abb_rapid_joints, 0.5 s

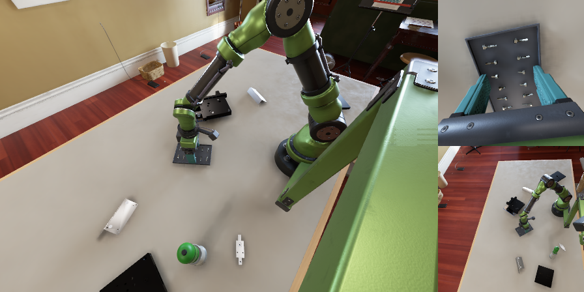R joints -26 34 13 108 -23 46 -3, 332 243 17, 1 1 -100, -60 80 0, 72. Camera 28 444 537, 38 -45 -81, -76 -65 0
MoveAbsJ [-25.7,34.1,12.8,107.8,-23.1,45.6,-3.2], vmax, fine, tool0;
g_MoveTo 71.7;

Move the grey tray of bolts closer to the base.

MoveAbsJ [-25.8,34.4,12.7,108.0,-23.1,44.8,-2.8], vmax, fine, tool0;
g_MoveTo 66.7;
